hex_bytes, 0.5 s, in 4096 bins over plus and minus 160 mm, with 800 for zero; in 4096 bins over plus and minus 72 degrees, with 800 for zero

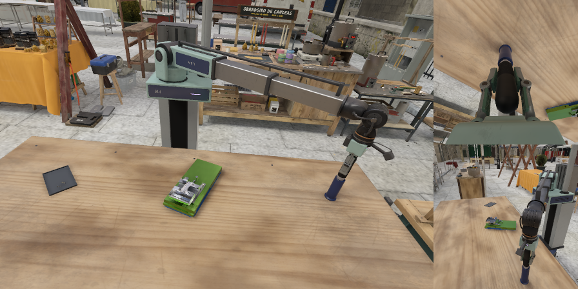R 545 521 644, -1 100 -1, -73 -1 -68, 32. Base. Camera 686, 4 57 82, 100 -8 0

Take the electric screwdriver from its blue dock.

7F481B3E68037FB800FFE800800800
